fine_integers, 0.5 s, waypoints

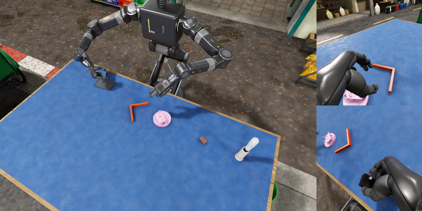R 480 -222 117, -57 68 -45, 78 30 -54, 16, tips 15 25 124, 15 67 125, 7 45 63, -10 43 56, -22 42 51. L 526 197 191, 0 -49 -87, -97 22 -13, 44, tips 15 -17 124, 24 -76 126, 6 -76 125, -10 -41 66, -21 -39 59. Base. Camera 1174 557 1065, -52 -27 -81, -45 89 -1
47993,-22177,11688,-14144,-14774,-1331,1615,1493,2497,12414,1548,6708,12527,672,4517,6251,-1005,4261,5601,-2174,4217,5077,52622,19734,19079,16879,-21982,5834,4428,1496,-1713,12449,2390,-7642,12554,593,-7639,12523,-957,-4051,6577,-2116,-3891,5927,0,0,0

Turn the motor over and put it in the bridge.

50181,-8540,13519,-12223,-8919,-1716,78,1615,4195,11941,1725,5063,12048,675,4519,6242,-1012,4223,5613,-2136,4217,5067,52475,18017,20970,15471,-19896,8555,4442,1497,-1723,12404,2389,-7663,12556,590,-7659,12528,-969,-3986,6575,-2093,-3889,5931,2,15,1
